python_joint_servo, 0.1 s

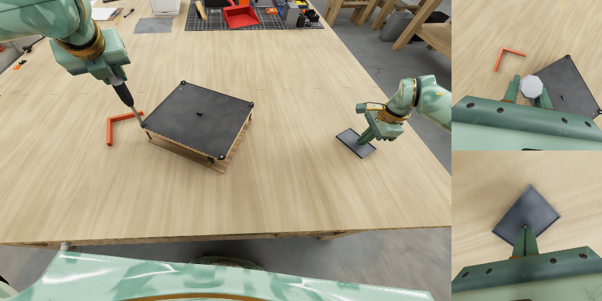R joints 78 48 -78 56 -127 92 -111, 583 -447 775, 0 0 -100, 100 2 0, 2. L joints 112 60 -91 119 106 -114 124, 529 314 1019, 44 25 -86, 48 -88 0, 28. Torso joints 257. Base. Camera 169 6 1279, 55 5 -84, 9 -100 0
right.servo_j([1.367, 0.842, -1.365, 0.985, -2.216, 1.610, -1.932])
right.gripper.move(0.002)
left.servo_j([1.962, 1.044, -1.595, 2.080, 1.855, -1.989, 2.163])
left.gripper.move(0.028)
torso.move(0.257)
base.move(0.000, 0.000, 0.000)

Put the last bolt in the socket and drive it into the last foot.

right.servo_j([1.369, 0.838, -1.366, 0.981, -2.217, 1.612, -1.933])
right.gripper.move(0.000)
left.servo_j([1.945, 1.047, -1.597, 2.077, 1.839, -1.971, 2.153])
left.gripper.move(0.000)
